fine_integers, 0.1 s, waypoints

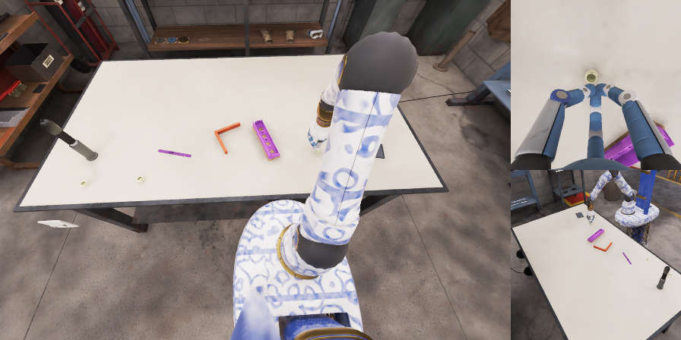R 473 -135 48, 3 -8 -100, -30 95 -9, 0, tips 0 -9 147, 7 3 147, -7 3 147. Base. Camera 5 148 701, 48 -2 -88, -5 -100 0
47334,-13530,4751,-4692,30867,-1327,0,0,-861,14658,652,331,14694,-653,325,14699,0,0,0

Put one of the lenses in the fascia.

46985,-13920,2357,-4632,30868,-1354,739,0,-1201,14684,1003,604,14644,-1004,598,14649,1,-1,0
